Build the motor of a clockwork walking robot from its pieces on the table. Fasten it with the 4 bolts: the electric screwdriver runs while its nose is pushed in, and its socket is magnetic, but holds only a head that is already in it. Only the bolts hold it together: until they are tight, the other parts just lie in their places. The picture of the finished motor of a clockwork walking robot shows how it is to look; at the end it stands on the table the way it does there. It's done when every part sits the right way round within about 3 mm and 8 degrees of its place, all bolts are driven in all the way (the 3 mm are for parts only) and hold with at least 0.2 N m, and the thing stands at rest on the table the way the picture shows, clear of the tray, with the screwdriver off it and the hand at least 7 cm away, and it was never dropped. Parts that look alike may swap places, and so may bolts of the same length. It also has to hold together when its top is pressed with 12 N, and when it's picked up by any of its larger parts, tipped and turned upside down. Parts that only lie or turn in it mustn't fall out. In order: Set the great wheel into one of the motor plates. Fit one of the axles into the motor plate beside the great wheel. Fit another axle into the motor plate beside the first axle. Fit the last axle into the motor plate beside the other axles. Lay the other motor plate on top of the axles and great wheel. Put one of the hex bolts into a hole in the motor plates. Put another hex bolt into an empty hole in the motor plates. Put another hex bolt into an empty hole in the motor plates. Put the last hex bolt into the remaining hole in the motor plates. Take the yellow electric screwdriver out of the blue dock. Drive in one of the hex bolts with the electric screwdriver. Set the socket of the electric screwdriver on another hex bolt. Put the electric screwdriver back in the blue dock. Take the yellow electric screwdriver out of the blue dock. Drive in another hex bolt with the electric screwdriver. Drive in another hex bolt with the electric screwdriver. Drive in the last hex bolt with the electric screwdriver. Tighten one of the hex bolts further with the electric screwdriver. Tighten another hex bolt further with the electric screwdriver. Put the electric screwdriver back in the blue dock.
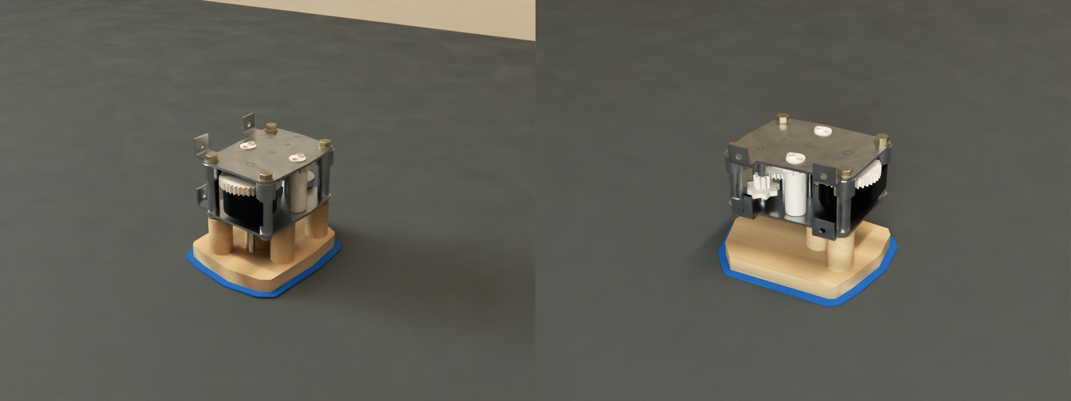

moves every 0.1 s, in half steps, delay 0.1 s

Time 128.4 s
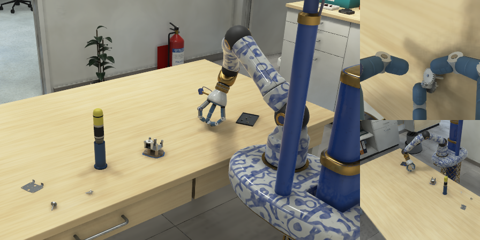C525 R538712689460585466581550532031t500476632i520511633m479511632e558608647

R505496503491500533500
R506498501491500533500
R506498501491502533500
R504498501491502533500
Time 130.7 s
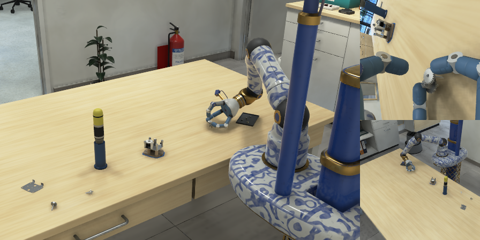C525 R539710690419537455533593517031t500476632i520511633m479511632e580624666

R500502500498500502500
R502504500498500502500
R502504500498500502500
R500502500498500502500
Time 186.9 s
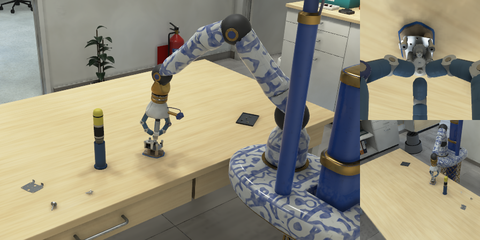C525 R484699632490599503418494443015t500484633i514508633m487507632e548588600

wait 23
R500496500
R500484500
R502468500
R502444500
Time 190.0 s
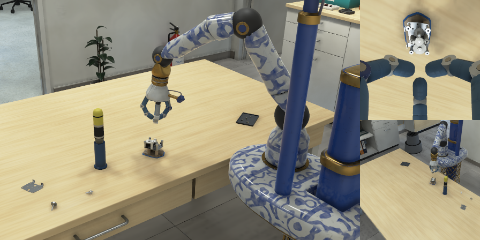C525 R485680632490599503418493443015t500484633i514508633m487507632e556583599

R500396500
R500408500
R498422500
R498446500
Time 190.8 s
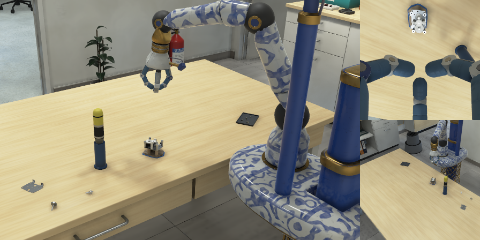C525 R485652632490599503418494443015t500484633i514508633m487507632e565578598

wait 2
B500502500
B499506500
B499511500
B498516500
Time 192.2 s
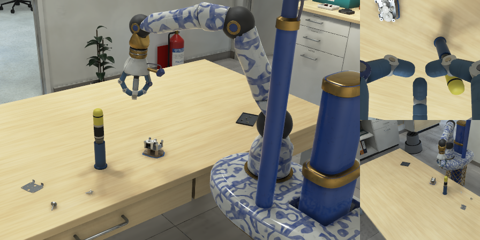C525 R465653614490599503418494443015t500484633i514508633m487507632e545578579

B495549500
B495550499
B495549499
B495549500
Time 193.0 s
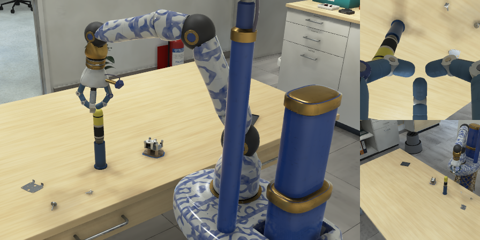C525 R435653585490599503418494443015t500484633i514508633m487507632e515578551

B496539500
B497535500
B497531500
B497526500
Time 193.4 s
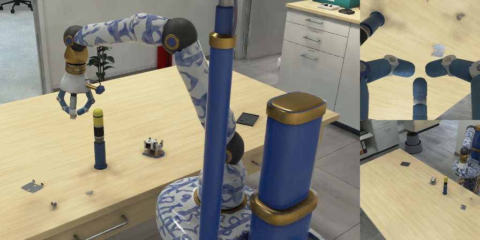C525 R423653574490599503418494443015t500484633i514508633m487507632e503578539

B497521500
B498516500
B499511500
hold
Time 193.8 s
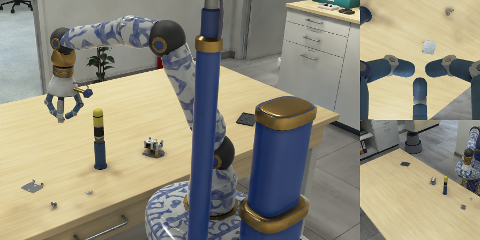C525 R416653567490599503418494443015t500484633i514508633m487507632e496578533

hold
hold
hold
hold
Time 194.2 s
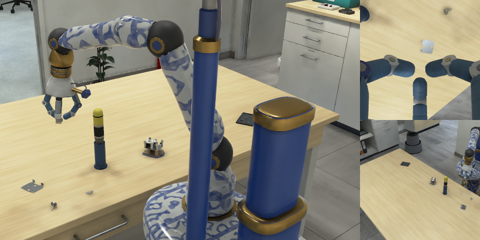C525 R415653566490599503418494443015t500484633i514508633m487507632e495578532

hold
hold
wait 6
R500502498
R499512494
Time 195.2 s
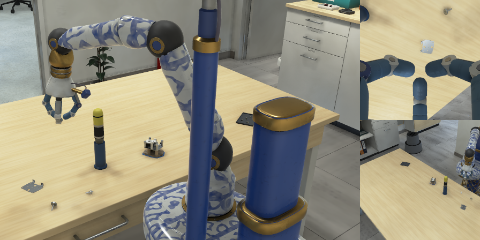C525 R415653566490599503418494443015t500484633i514508633m487507632e495578532

R496526489500500498500t500501499i499499499
R494546480499500496500t500504498i496497497m504498498
R492566470t500506496i492495494m508495495
R492580463499500496500t500508495i489494492m511494492
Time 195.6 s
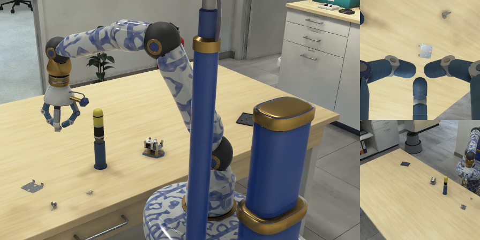C525 R414660563492600503418495443010t500487632i512507631m489506632e493579531

R490586461497500495500t500499502i501501503m498501502
R488590461497500495500
R491590459499500496500
R489590457499500496500
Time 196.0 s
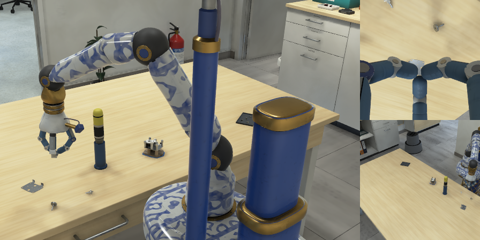C525 R412679554496600501417497444008t500488632i510506632m490506632e486583530

R491586459499500496500i501501500
R492576463499500496500
R492564470e464526486
R494544480498500500500
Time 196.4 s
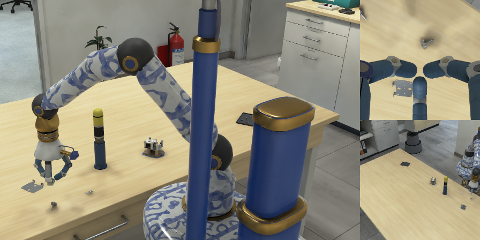C525 R410697546500600501417500444010t500487633i511507633m489506633e477589529

R498524489
R501510496500500500500
hold
hold
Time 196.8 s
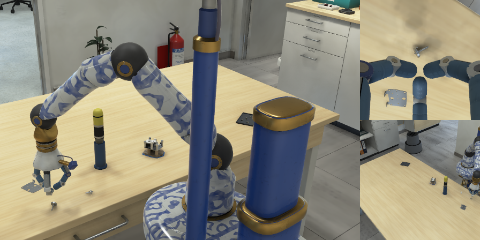C525 R409702544500600500417500444010t500487633i511507633m489506633e473592527

hold
hold
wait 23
R500500502500496500500
R500500502500490500500
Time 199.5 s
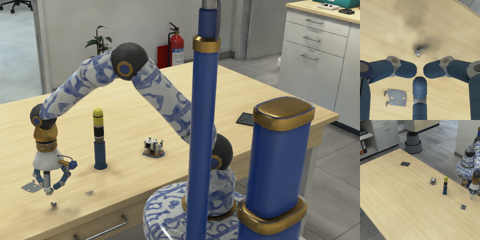C525 R409702544500600500418500443010t500487633i511507633m489506633e473592527

R500500502500476500500
R500498500500462500500
R500498500500450500500t500501499i499499499m501499499
R502500502500440500500t500505497i494496496m506497496
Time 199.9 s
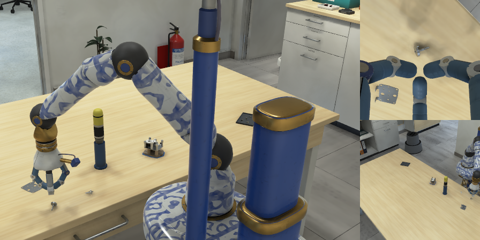C525 R409702544500600500432500427010t500487633i511507633m489506633e473592529

R502502502500434500500t500509494i489493492m511494492
R502502502500432500500t500511493i486492489m514492489
R500512502500442500500t500508496i490494493m511494493
R500530502500458500500t500497503i502502503m498503503
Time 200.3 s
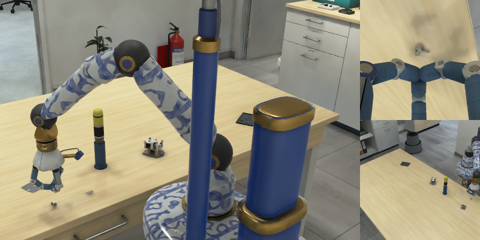C525 R410702545500600500474500403000t500493630i507503629m493502629e474591533

R500538500500474500500
R500532500
R500520500e489510495
R500510500
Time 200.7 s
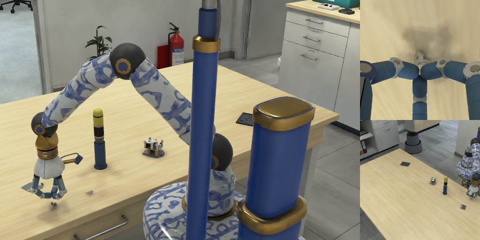C525 R409710545500600500490500401004t500490632i508505632m491505632e471595536

hold
hold
R500498500
hold
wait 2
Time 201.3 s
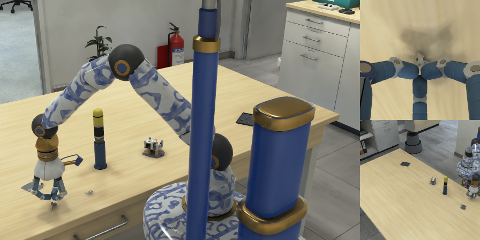C525 R409710545500600500490500401004t500490632i509505632m491505632e470595535

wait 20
R500506500
R500516500
R500520500
R500520502
R501512504
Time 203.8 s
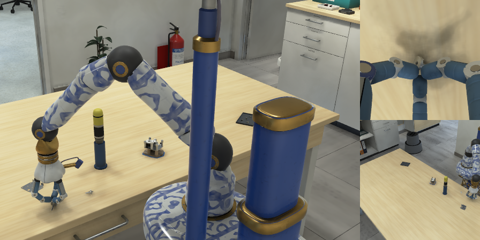C525 R409713545500600500490500401005t500490632i509505632m491505632e469596535

R502504509
R501500513
R501500513
R501502513i501500501m500500501
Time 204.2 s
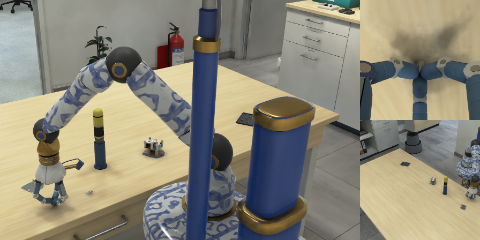C525 R410715546500600500490500401004t500490632i509505632m491505632e469597536

R501502513
R502504511
R502506509i501501502
hold
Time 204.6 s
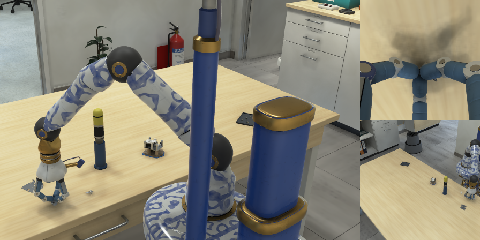C525 R410715549500600500490500401004t500489633i508504631m491505633e469597538

R500500502t500498500i502502501m499501500
R500498502t500497500i502502500m498502500
Rt500499500i501501500m499501500
R502500502t500495500i504502500m495503500
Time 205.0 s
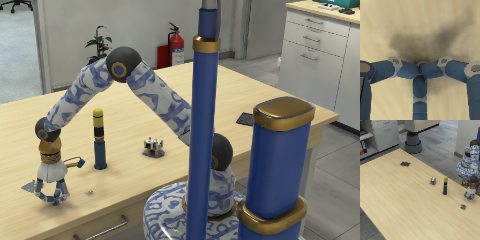C525 R410715550500600500490500401008t500488633i510506633m490506633e469598538

hold
R500500502
hold
hold
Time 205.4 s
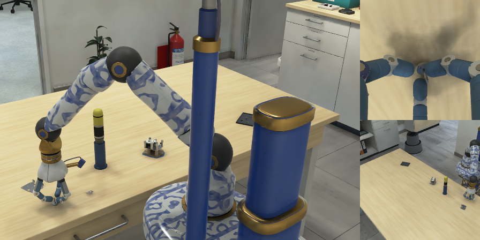C525 R410715550500600500490500401017t500483633i514508633m486508633e469598538

hold
R500494500
R500490500
R502480500i501500499
R502474500
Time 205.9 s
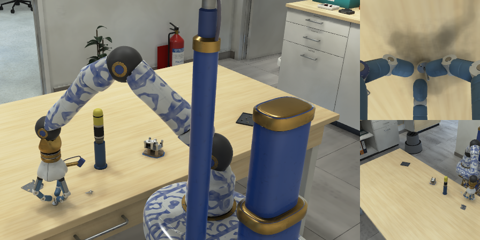C525 R410714550500600500490500401018t500483633i514508633m485509633e469597538

R500474500
R500478500
R500488500
hold
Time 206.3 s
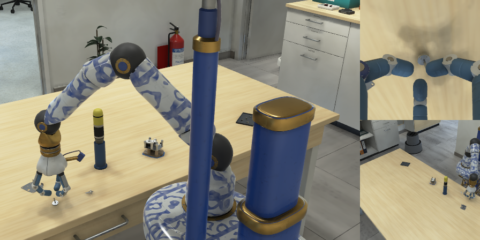C525 R410709550500600500490500401018t500483633i515508632m485509633e471595538

R500500500
hold
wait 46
R500500500500502500500
R500500500500508500500
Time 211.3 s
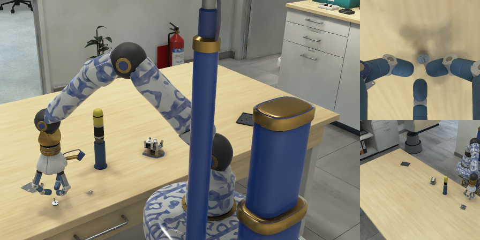C525 R410709550500600500490500401018t500483633i515508632m485509633e472595538

R500500498500520500500
R500500498502534498500
R498500498504548499500t500501500i499500500m501499499
R498500498504560501500t500503498i496498498m505497497
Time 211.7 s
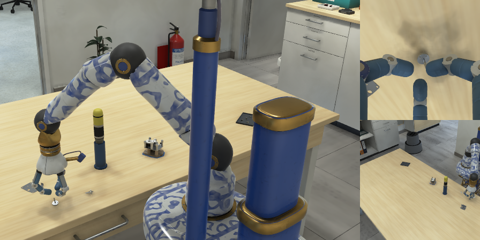C525 R410709550501600501475501403018t500483633i515508632m485509633e471595536

R500500498504564501500t500507496i491496495m509495494
R500500498506566501500t500508495i489494492m511493492e494502464
R500500498506566501500t500506497i492496495m507496495
R501500496505566503500t500496504i505503505m494503505
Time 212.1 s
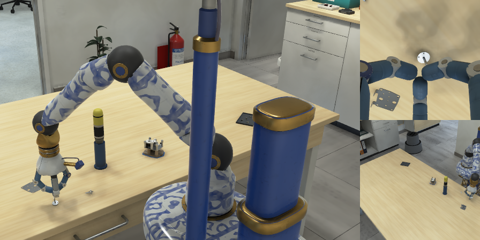C525 R410709550501600504434504425003t500489629i508505628m493504628e470595530

R500500498505568503500i506504505
R498500498505568503500
R498500498505566505500t500498501
R500500498507564506500
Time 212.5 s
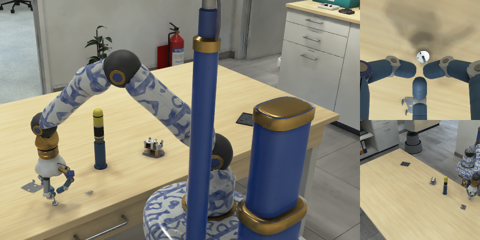C525 R410709549502600507406504467012t500486633i512507632m488507632e469596524

R500500498507566506500e496510462
R500502498507566506500
R501502496505566507500t500501500i499500500m501500500
R501500496505566507500t500504498i497498498m504498498
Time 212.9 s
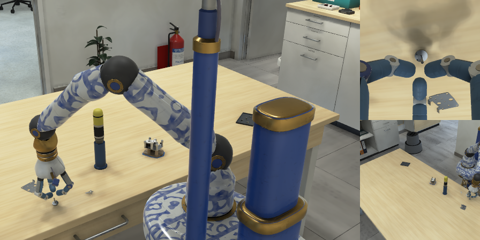C525 R409709549502599511401500515014t500485633i513507632m487507633e468598516

R500500498507566508500t500506497i494496496m507496496
R498500498506566510500t500501500i500500501m501500500
R498500498506566510500t500498501
R500500498506566510500t500497502e495516460
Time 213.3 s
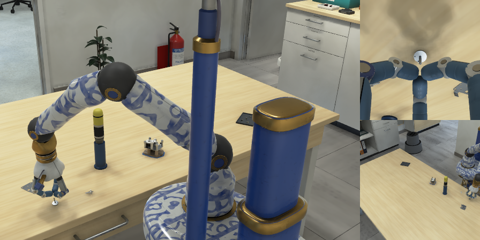C525 R409709548502599514421493561004t500489631i509505630m492505630e467600510

R500502498508566510500m498501501
R501502496508566510500
R500502498506566511500
R498500498507564514500
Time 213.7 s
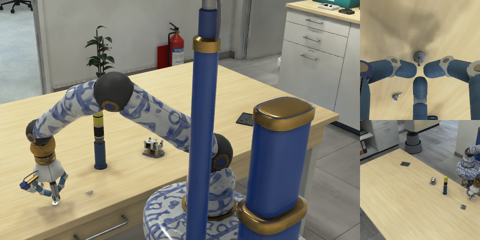C525 R409710548503598518460485590011t500487633i512507633m489507632e466603502

R500502498508562512500
R500502498506556511500
R500504500504546509500
R502506500503530505500
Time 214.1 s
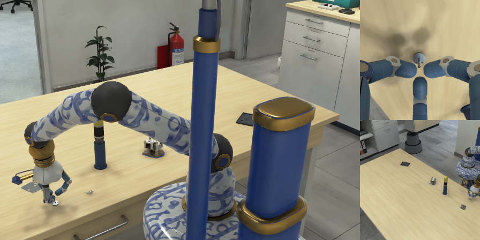C525 R409710547503598521506479598011t500487633i512507633m489507632e466607496

R500506500502514502500
hold
hold
hold
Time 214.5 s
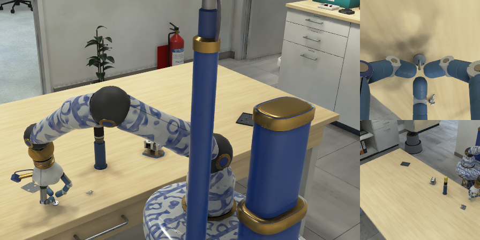C525 R409711548504597522521478595011t500487633i512507633m489507632e465609495

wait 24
R500502500
R500504500
R502506502
R502506502
hold
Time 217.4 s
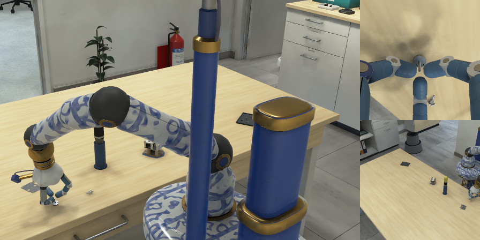C525 R409712548504597522521478595011t500487633i512507633m489507632e465609495

R500504500
R500504500
hold
hold
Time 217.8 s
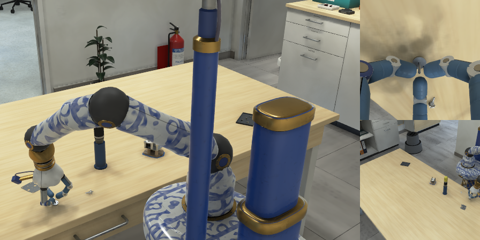C525 R409713548504597522521478595011t500487633i512507633m489507632e464609495

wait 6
R502500500
hold
R500502498
hold
R500500500
